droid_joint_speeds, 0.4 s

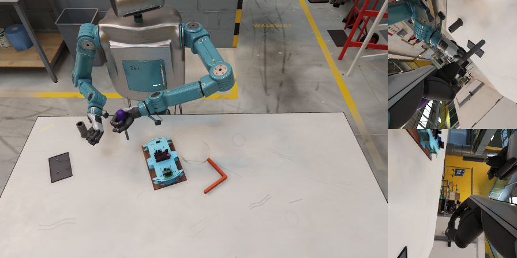R joints -4 28 -21 132 -28 -47 -6, 473 -240 138, 69 -48 -53, 69 65 31, 0, tips 18 41 105, 19 54 107, 7 45 62. L joints 96 27 -107 111 -25 -19 20, 515 -90 280, 86 -49 -13, 50 86 12, 0, tips 36 -64 103, 20 -35 72, 6 -35 71. Torso joints 293. Base. Camera 1229 234 1148, -64 0 -77, 1 100 -1

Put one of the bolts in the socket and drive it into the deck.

[-0.16, 0.00, -0.06, -0.07, -0.37, 0.55, 0.06, 1.00, 0.000, 0.000, 0.000, 0.000, 0.000, 0.000, 0.000, 0.000, 0.000, 0.00, 0.00, 0.00, 0.00, 0.00, 0.00, 0.00, 1.00, 0.000, 0.000, 0.000, 0.000, 0.000, 0.000, 0.000, 0.000, 0.000, 0.000, 0.000, 0.000, 0.000]
